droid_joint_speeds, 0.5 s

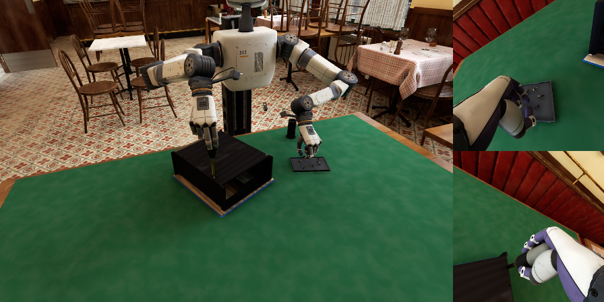R joints 91 49 -74 77 65 -78 42, 692 -349 1025, -2 5 -100, 97 -25 -3, 25, tips 14 23 124, 24 61 126, 7 65 126, -10 43 56, -22 42 51. L joints 61 33 -81 106 30 -74 85, 563 65 782, 2 -16 -99, -99 -11 0, 1, tips 18 -35 106, 18 -59 108, 7 -43 74, -10 -40 66, -21 -39 59. Torso joints 623. Base. Camera 1361 -492 1441, -80 22 -55, 29 96 -4

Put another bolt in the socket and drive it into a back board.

[-0.02, 0.00, 0.00, 0.00, -0.01, 0.02, 0.01, 0.89, 0.002, 0.000, -0.002, 0.000, 0.000, 0.000, 0.000, 0.000, 0.000, 0.000, 0.000, 0.000, 0.000, 0.000, 0.000, 0.00, 0.00, 0.00, -0.01, 0.00, 0.00, 0.00, 0.99, 0.000, 0.000, 0.000, 0.000, 0.000, 0.000, 0.000, 0.000, 0.000, 0.000, 0.000, 0.000, 0.000, 0.000, 0.000, 0.000, 0.000, 0.000, 0.000]
